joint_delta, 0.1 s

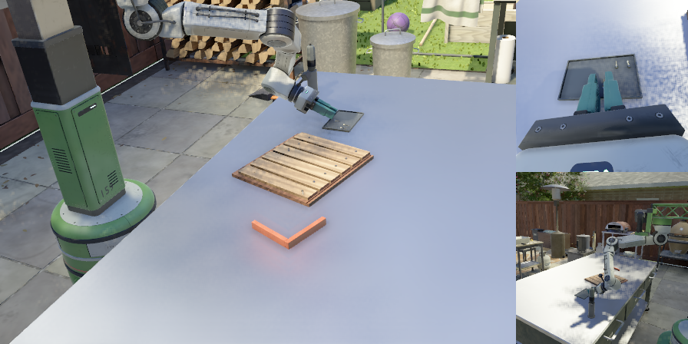R joints -21 83 -128 95 -155 93 135, 733 367 794, 89 8 -46, 9 -100 0, 13. Torso joints 411. Base. Camera 1344 -1214 1559, -44 75 -50, 89 45 -10

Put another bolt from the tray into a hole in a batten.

R500489496478491485497500 B500500500
